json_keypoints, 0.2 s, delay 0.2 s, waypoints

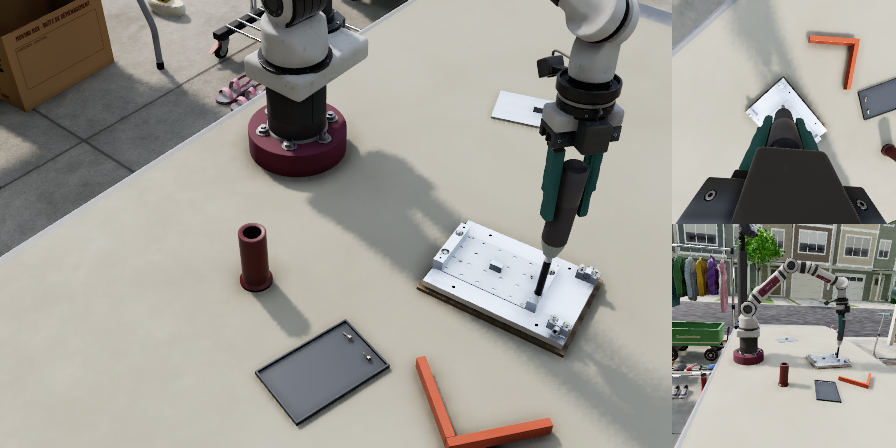R 502 -69 197, 11 -9 -99, -64 -77 0, 33. Camera 716 -785 821, -45 57 -69, 77 63 1
{"arm": {"points": [489.6, -58.5, 315.7, 519.4, -49.1, 196.9, 485.4, -89.6, 196.9]}}

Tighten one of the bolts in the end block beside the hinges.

{"arm": {"points": [498.1, -64.3, 332.9, 517.3, -66.9, 214.0, 504.0, -82.6, 214.0]}}
